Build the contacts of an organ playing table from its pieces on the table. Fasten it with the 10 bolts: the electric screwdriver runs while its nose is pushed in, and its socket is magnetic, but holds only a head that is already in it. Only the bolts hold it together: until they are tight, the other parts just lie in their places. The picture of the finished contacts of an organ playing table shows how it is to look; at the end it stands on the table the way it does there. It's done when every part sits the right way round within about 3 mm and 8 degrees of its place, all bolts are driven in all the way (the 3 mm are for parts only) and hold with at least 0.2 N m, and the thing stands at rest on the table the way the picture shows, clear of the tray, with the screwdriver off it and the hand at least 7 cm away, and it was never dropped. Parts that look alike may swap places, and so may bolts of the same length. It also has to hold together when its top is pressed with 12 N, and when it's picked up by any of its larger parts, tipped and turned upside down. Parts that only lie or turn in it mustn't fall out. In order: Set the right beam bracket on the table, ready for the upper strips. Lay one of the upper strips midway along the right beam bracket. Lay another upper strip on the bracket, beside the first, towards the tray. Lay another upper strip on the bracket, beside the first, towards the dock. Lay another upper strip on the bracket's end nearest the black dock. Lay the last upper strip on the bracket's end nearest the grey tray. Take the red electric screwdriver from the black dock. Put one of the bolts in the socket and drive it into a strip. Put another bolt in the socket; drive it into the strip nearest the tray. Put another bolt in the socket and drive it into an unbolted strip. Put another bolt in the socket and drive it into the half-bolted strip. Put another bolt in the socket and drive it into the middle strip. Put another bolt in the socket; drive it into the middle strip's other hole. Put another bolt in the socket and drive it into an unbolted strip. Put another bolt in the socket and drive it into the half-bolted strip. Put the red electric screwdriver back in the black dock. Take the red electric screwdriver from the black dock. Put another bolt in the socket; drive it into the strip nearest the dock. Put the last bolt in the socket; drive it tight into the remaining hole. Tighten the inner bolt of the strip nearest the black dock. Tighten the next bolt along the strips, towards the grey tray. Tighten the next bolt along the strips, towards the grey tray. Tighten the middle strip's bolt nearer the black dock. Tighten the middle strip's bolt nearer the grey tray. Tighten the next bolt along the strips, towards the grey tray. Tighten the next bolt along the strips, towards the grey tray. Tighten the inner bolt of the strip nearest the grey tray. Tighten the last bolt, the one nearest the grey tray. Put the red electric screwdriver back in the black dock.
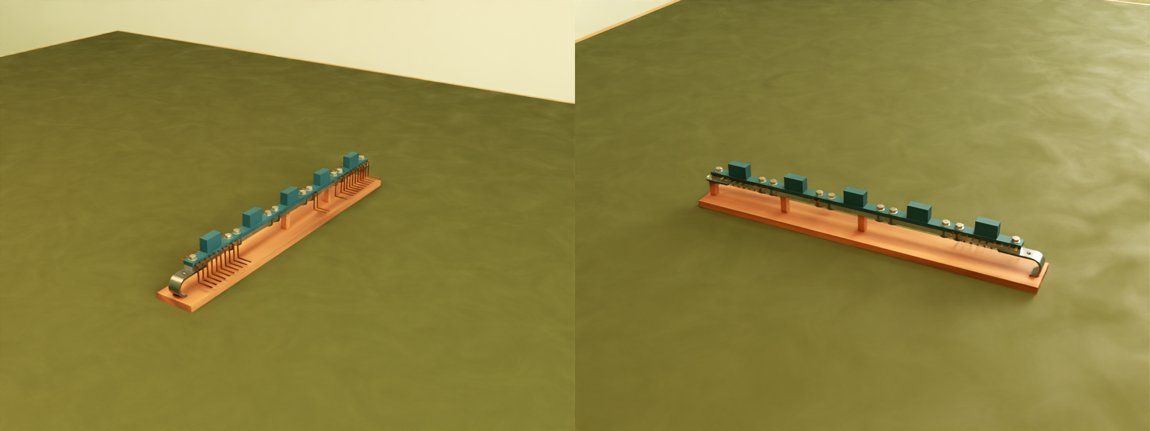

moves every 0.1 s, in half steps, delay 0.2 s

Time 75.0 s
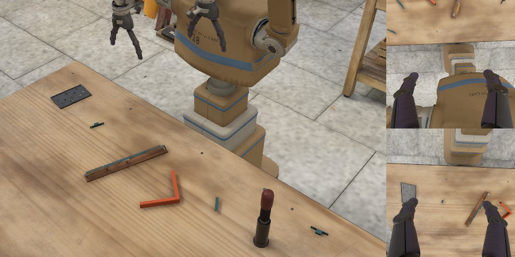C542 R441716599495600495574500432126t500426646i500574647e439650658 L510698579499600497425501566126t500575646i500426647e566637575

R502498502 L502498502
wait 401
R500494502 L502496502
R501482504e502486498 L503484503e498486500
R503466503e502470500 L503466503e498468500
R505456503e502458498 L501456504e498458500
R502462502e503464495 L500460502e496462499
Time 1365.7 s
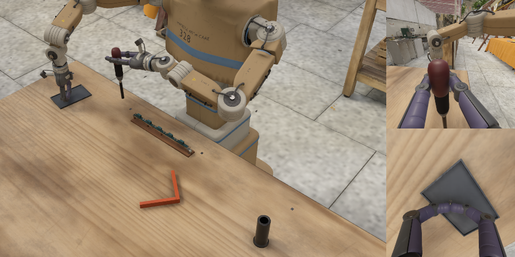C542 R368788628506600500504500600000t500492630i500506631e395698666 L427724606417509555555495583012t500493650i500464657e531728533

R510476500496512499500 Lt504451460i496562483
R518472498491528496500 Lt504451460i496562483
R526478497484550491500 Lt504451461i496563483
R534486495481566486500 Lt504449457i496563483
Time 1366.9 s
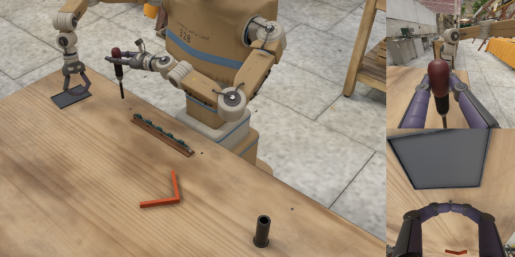C542 R386781621513591460590506543000t500493630i500506631e393704693 L427724606417509555555495583013t500492650i500463657e531728533

R543492491485570450500e514514548 Lt504449457i496562483
R543492491484568446500 Lt504451460i496562483
R541492491486566442500 Lt504450460i496562483
R541494491487564437500 Lt504451461i496562483
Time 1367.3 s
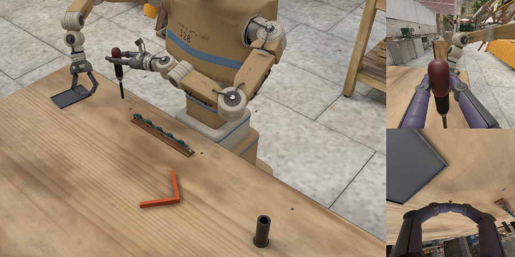C542 R394779617515580442597475491000t500493630i500506631e395708704 L427724606417509555555495583012t500493651i500464657e531728533

R543494491488560435500 Lt504449458i496563483
R543494489490556435500 Lt504448457i496563483
R543494489491554430500 Lt504449458i496563483
R543494489491550428500 Lt504448457i496563483
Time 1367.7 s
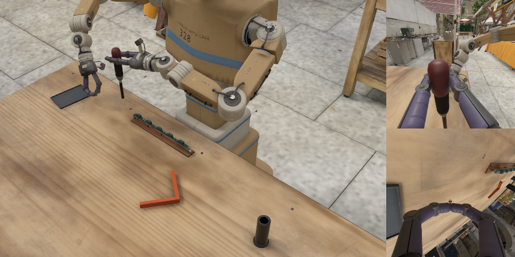C542 R401776613517567428565437457000t500493630i500506631e399711713 L427724606417509555555495583014t500493651i500463657e531728533

R541494491492546426500 Lt504448457i496563483
R541494493494542424500 Lt504449457i496563482
R543494491494540422500 Lt504449458i496563482
R545494488495536417500 Lt504448457i496563482
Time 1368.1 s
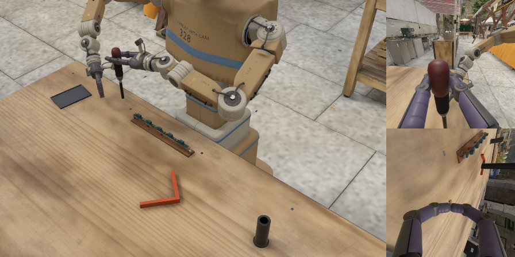C542 R406775611520554418507416446000t500493630i500506631e401714717 L427724606417509555555495583014t500493651i500463657e531728533

R543494489495532417500e505528493 Lt504449458i496562482
R541496489495528417500 Lt504449457i496562483
R543494489497522417500 Lt504449458i496562483
R543496489497518417500i500495497 Lt504448457i496562483
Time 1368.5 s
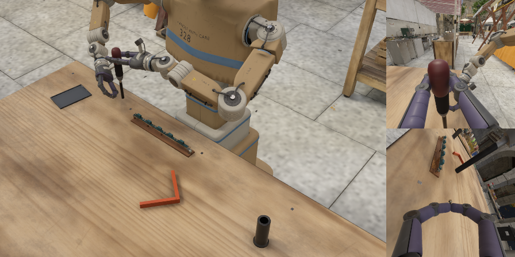C542 R412775609524538411446429455000t500493630i500506631e403719718 L427724606417509555555495583013t500493651i500464657e531728533

R540494487497514419500 Lt504451460i496562483
R538494486498510425500 Lt504451461i496563483
R533494481498506443500 L504496499t504451461i496563483
R524496479498504464500 Lt504451460i496563483
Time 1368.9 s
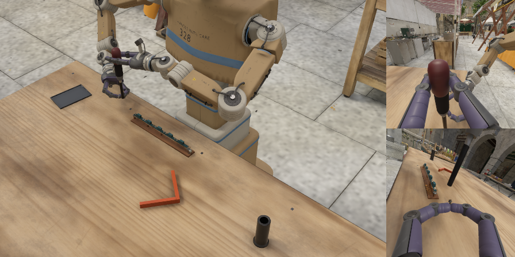C542 R420777607529520406410473466000t500493630i500506631e405728715 L427724606417509555555495583013t500493651i500463657e531728533

R517494482498502482500 L505496497t504451461i496563483
R508496488 Lt504451460i496563483
Lt504451461i496563482
Lt504451460i496563482
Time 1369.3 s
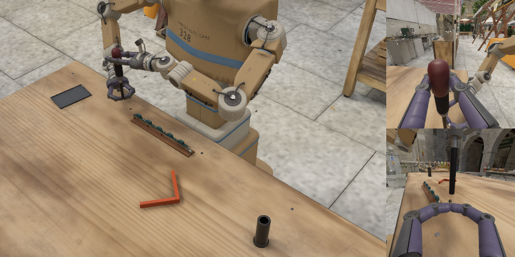C542 R424777603531510405405501469000t500493630i500506631e407735713 L428724606417509555555495583013t500493650i500463657e531728533

Lt504451461i496563482
Lt504451460i496562482
Lt504451461i496562483
Lt504451460i496562483
Lt504448456i496562483
Lt504449457i496562483
Lt504449457i496563483
Lt504451461i496563483
Lt504451461i496563483
Lt504449457i496563483
Lt504449458i496563483
R504496499 Lt504448456i496563482
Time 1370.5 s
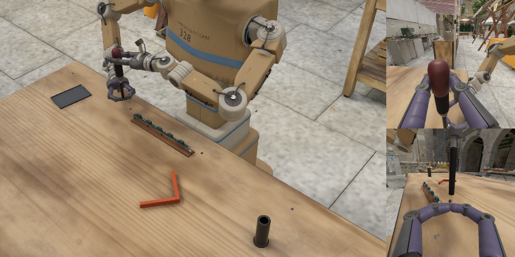C542 R425777603531510405405500469000t500493630i500506631e407735712 L428724606417509555555495583013t500493650i500463657e531728533

Lt504450459i496563482
Lt504449457i496563482
Lt504449458i496562482
Lt504449457i496562483
Lt504451460i496562483
Lt504451460i496561483
Lt504452462i496562483
Lt504449458i496562483
Lt504452461i496562483
Lt504451460i496562483
Rt500503498 Lt504451461i496562483
Lt504449457i496562483
Lt504450459i496562483
